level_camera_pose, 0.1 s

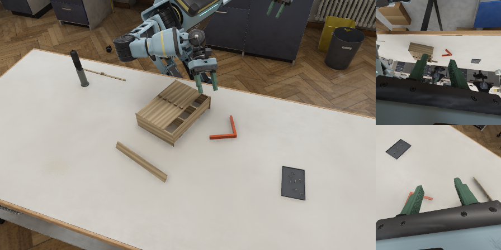R 67 804 899, 20 66 -72, -85 -26 -47, 64. L 448 804 1498, -45 71 -54, 77 0 -64, 43. Base. Camera 1107, -1 75 66, 100 2 0
R517701475520566428415474453064 L612701624455571446577500436043 B500500500

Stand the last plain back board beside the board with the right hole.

B491480533
